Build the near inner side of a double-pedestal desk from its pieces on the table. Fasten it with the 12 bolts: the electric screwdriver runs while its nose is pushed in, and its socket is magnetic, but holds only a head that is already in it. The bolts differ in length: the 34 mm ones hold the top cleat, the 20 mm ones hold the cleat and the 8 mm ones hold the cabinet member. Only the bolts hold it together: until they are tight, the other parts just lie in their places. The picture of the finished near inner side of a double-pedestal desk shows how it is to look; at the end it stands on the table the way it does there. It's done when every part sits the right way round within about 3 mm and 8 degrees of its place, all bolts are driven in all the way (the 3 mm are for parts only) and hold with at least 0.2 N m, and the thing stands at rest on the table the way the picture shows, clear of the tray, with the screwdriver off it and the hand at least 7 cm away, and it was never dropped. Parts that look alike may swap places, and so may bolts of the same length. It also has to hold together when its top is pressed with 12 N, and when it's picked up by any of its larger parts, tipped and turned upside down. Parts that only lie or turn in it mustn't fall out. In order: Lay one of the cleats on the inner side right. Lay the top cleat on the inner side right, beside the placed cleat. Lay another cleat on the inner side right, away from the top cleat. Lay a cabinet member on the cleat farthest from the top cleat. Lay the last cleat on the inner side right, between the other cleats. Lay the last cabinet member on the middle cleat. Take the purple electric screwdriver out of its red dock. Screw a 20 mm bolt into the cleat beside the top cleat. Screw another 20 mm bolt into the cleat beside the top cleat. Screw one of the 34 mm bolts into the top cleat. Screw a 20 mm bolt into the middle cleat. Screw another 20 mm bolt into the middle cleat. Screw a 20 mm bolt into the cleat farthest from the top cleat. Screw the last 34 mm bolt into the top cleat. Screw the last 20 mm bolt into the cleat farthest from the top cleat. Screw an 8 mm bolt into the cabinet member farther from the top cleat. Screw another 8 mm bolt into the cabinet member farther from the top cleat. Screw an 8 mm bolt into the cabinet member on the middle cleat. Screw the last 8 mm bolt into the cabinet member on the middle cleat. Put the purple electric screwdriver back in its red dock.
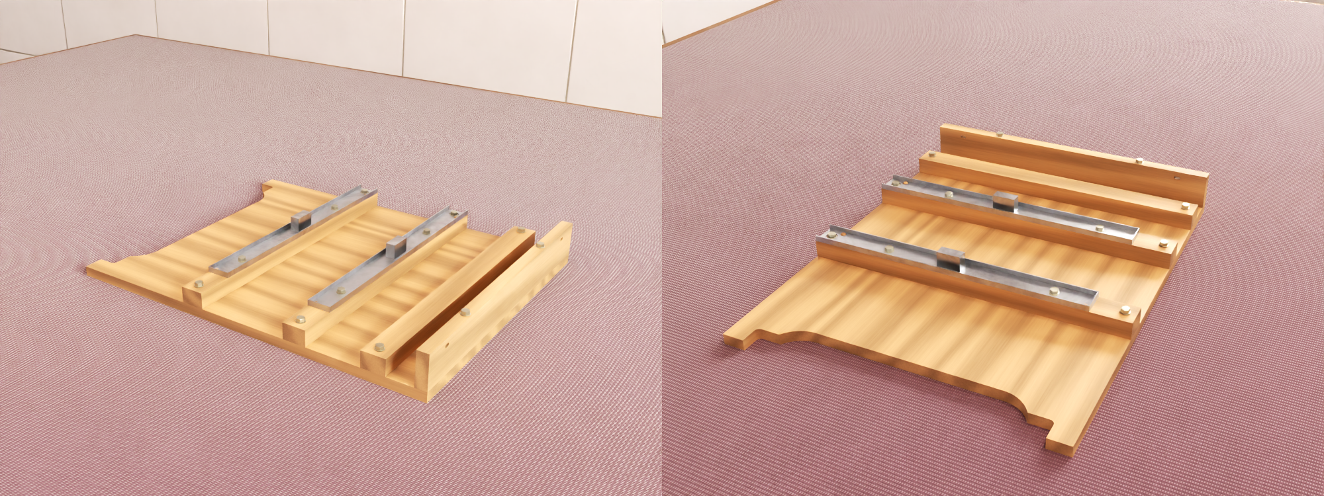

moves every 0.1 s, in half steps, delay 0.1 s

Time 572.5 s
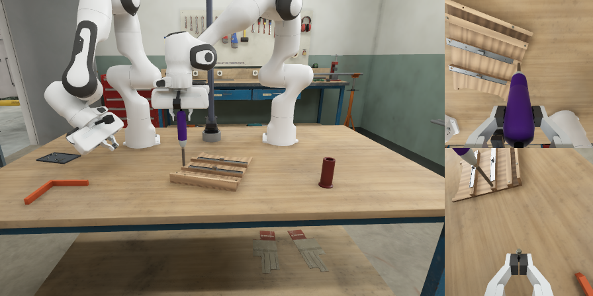C520 R408580470570571493467523408002e396446538 L467556478499600501400499497033e558453536

R580484492481474481500
R581486496481474481500
R579486496479476482500 L500510500
R573484496480478484500
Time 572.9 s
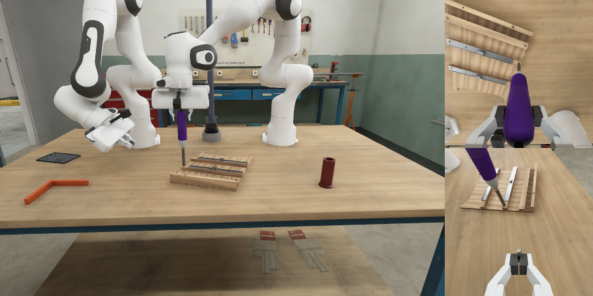C520 R427576468581559498491510401002e399447535 L467556478499600501400499497033e558453536

R563484500484482484500
R547486501489486487500
R530490500493490492500 L503510501
R515494499494496496500
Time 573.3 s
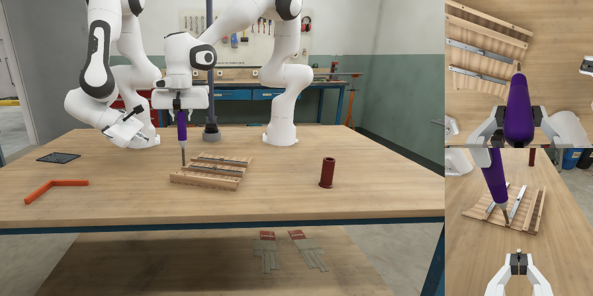C520 R437573468585552502502502400002e400448534 L466557479500600501400500497033e557453536

L502510499
hold
L502510499
hold
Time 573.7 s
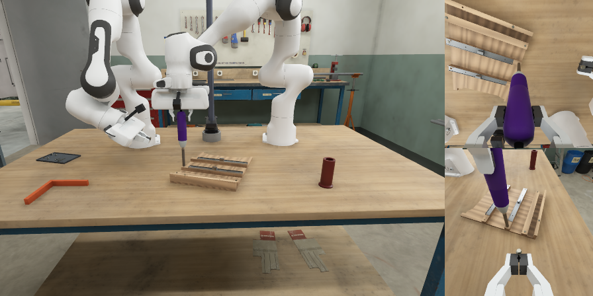C520 R439573468586551502503500400002e401448533 L467557478499600501400499497033e557453536

hold
L502510499
L500510500
hold
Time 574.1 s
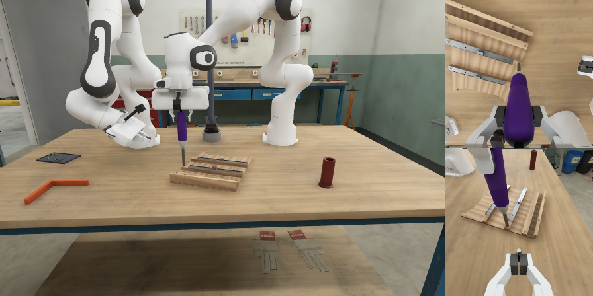C520 R438573468586551502502500400002e401448533 L467557478499600501400499497033e557453536

hold
L502510499
hold
hold
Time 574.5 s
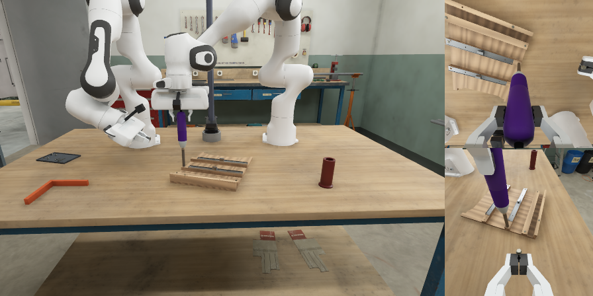C520 R438573468586551502502500400002e401448533 L466557478500600501400500497033e557453535

hold
hold
hold
hold
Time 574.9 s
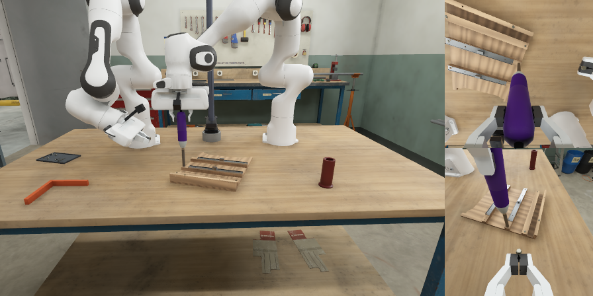C520 R438573468586551502502500400002e401448533 L466557478499600501400500496033e557453535

hold
hold
hold
hold
hold
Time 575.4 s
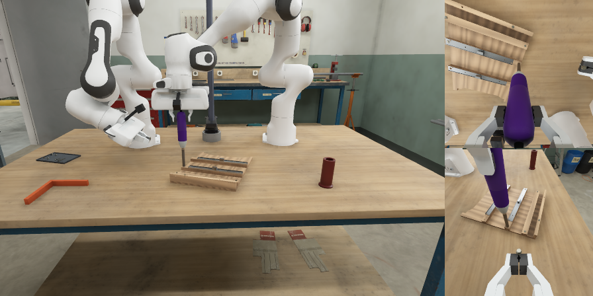C520 R438573468586551502502500400002e401448533 L466557478500600501400500497033e557453535

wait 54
L503506501
L503504501
L503502501
L506502500499500504500
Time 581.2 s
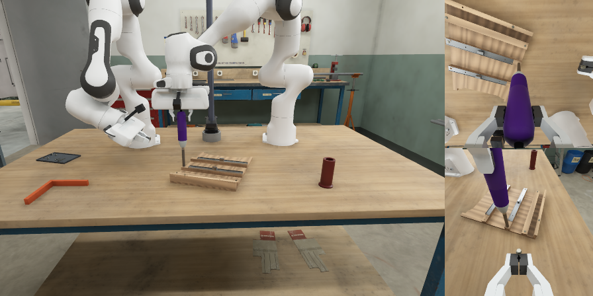C520 R438573468586551502502500400002e401448533 L467557479499600500400499497033e558453536

L513500502497500510500
L522500507494498515500
L530502513492500520500
L537506515491500524500
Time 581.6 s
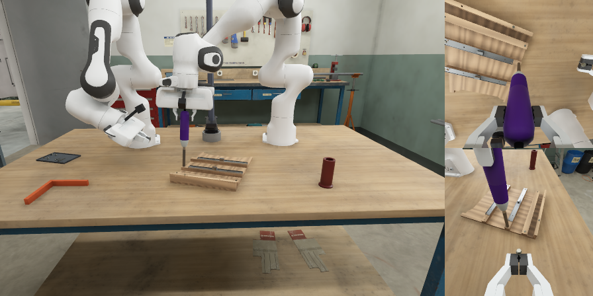C520 R438573468586551502502500400002e401448533 L471557480489599498401489497033e561449542

L543510515493500528500
L543512515491500529500
L543514515491500529500
L541514514492498526500
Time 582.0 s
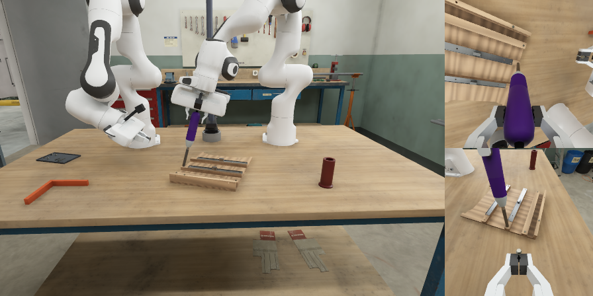C520 R438573468586551502502500400002e401448533 L480559482467594492406467499034e564446552

L536514511493498522500
L531514511493498517500
L530508509494500513500
L526500508495500510500
